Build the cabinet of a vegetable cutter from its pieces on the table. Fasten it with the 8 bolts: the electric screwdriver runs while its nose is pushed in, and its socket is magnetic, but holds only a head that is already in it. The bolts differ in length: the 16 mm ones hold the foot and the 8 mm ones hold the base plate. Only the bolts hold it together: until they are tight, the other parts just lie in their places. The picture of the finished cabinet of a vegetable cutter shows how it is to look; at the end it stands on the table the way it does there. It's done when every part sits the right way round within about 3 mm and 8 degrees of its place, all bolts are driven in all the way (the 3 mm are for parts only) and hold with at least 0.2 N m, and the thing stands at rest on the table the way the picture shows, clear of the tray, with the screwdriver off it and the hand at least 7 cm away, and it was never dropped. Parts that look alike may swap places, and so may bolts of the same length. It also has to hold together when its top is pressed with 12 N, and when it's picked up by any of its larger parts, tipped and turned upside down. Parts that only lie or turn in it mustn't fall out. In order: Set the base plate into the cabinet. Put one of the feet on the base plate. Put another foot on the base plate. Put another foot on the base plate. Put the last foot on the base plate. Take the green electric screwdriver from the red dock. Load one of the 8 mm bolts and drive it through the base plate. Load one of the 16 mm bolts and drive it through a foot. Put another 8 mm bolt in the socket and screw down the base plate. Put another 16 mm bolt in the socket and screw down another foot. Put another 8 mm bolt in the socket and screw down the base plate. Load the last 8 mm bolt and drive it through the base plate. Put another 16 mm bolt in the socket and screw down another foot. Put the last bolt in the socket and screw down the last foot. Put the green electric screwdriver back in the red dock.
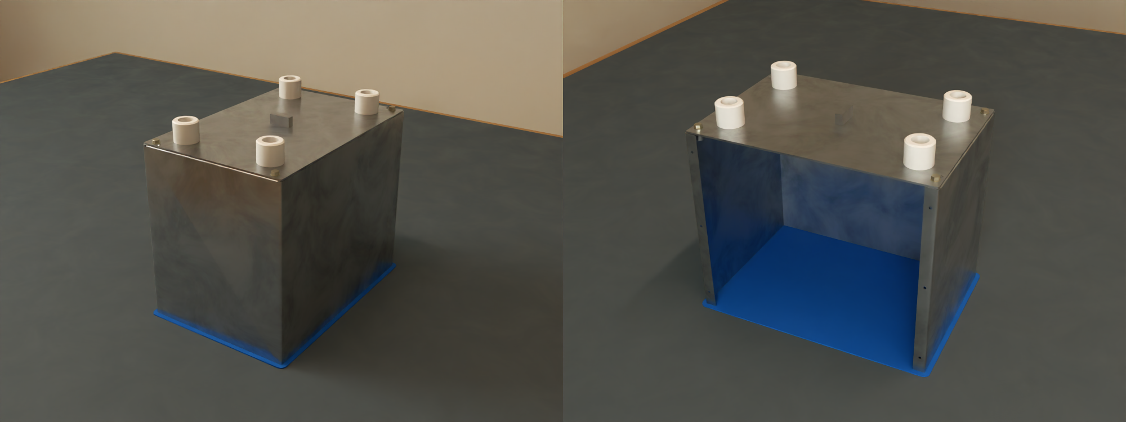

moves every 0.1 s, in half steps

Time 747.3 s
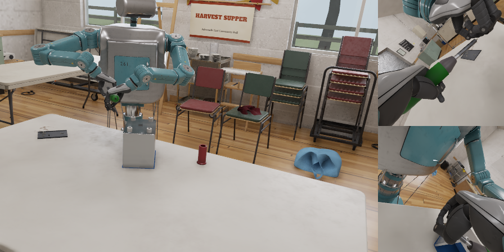C519 R406617677508600498591494542000t518539606i519550607m507544568e317570694 L418620636482598492597519512000t518438617i521432624m505462620e499584692

hold
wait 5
Li500517494
hold
hold
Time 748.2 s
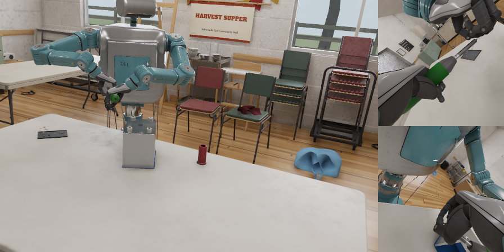C519 R406617677508600498591494542000t518539606i519550607m507544568e317570694 L418620636482598492597519512000t518438617i522433624m505462620e499584692

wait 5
Li498517494
hold
hold
hold
hold
R498502502500502500500 L502496498
R485510514500506500500t499500500i500502500m500500501 L506492481
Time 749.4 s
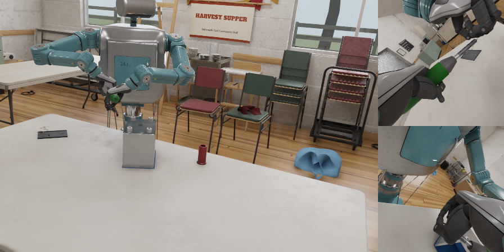C519 R406617677508600498591494542000t518539606i519550607m507544568e317570694 L419620636482598492597519513000t518438617i522433624m505462620e499584692

R473520525500514500500t499497501i499507501m499500502 L512486464
R460528521500524502500t500495501i499510501 L517472454496500498500
R453534509500532502500t500495501m500500502 L519456454490502497500
R450536504502536502500m500500502 L518434460481502496500
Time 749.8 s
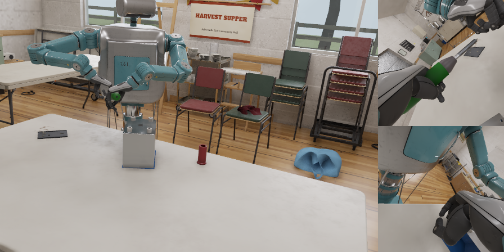C519 R398622680506600497596495526001t518535607i519559608m506544570e308570702 L422615627483598488598518511000t518438617i522433624m505462620e495579689

R450536504502536502500m500500502 L514418466475504493500m501505497
R450534504500536500500m500500502 L515412468469504491500
R452534503500536500500m500500502 L516416466467504492500e517456490
R452536503500534502500 L516426466465506492500m500503498
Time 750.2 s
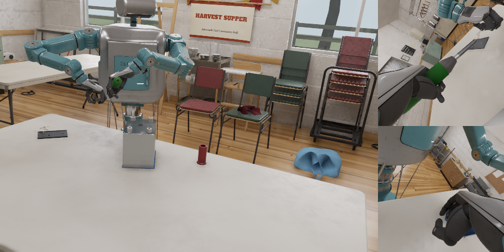C519 R389629681505600496600495503003t518534607i518560608m506544573e300569714 L425600620487595471599515506000t518438617i521433624m505462620e498570687

R452536501500534502500m500500501 L516438464465506492500
R450536502502536502500 L516454464467506492500
R450536502502536502500 L516466464467506492500m500504498
R452536501500536502500 L518480464465504492500
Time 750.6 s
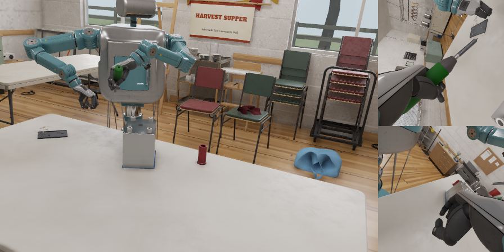C519 R377638681503600497596496473003t518534607i518560608m506544574e295567724 L429587610491583446600509497000t518438617i521433624m505462620e500566686

R452536501500536500500 L520490464465504492500
R450536502502536500500 L518498466465506492500m501505497
R450534502502536502500 L518504466465506492500
R450534502500536502500 L518510464465506492500
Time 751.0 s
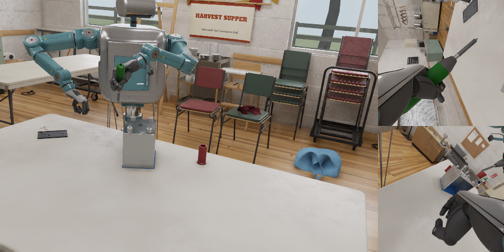C519 R366646681502600497586497449003t518534607i518560608m506544574e292565731 L433586601493566425600502492000t518438617i521433624m505462620e502568687

R452536501500536500500 L518510464465504492500m500503498
R452536501502536500500 L518510464467504492500m500503499
R452536501502536500500 L518508464467506492500
R450536500500536502500 L518504462467506490500m500504498
